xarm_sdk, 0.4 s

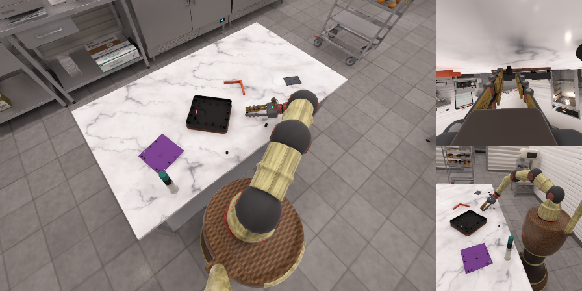R 506 -487 32, 70 62 -36, -66 75 0, 30. Base. Camera 27 141 983, 38 -30 -88, -62 -78 0
arm.set_servo_cartesian([505.5, -486.9, 31.8, 179.4, 68.8, -139.3])
arm.set_gripper_position(196)
base.move(0.0, 0.0, 0.0)

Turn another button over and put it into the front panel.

arm.set_servo_cartesian([506.4, -485.0, 31.8, 179.7, 57.2, -139.1])
